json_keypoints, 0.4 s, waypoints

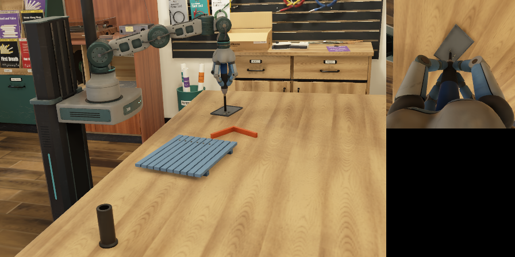R 490 357 907, 0 0 -100, 93 -38 0, 25, tips 0 -22 155, 20 0 155, 0 21 155, -21 0 155. Base. Camera 994 -1666 1400, -30 90 -32, 95 30 -5
{"arm": {"points": [490.5, 357.5, 1026.6, 469.7, 365.8, 906.6, 511.0, 349.0, 906.6], "thumb": [0.0, -22.2, 155.2], "index": [19.7, 0.0, 155.4], "middle": [0.0, 21.4, 155.4], "ring": [-20.8, 0.0, 155.2]}, "base": [0.0, 0.0, 0.000]}

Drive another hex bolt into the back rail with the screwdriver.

{"arm": {"points": [486.8, 370.0, 1025.2, 473.7, 376.5, 905.3, 499.6, 363.1, 905.2], "thumb": [-1.0, -1.2, 144.1], "index": [-5.2, -2.0, 141.2], "middle": [-7.0, -10.6, 134.4], "ring": [10.8, -2.0, 134.6]}, "base": [-0.1, 0.0, 0.000]}
